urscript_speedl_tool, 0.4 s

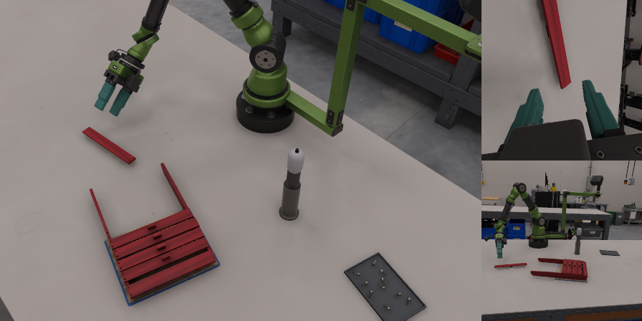R -368 845 993, -49 64 -59, -41 -77 -49, 50. Camera 910, 0 73 68, 100 0 0

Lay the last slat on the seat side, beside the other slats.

speedl(in_tool([0.046, 0.007, 0.067, 0.01, 0.01, 0.01]), a=5)
rq_move(176)
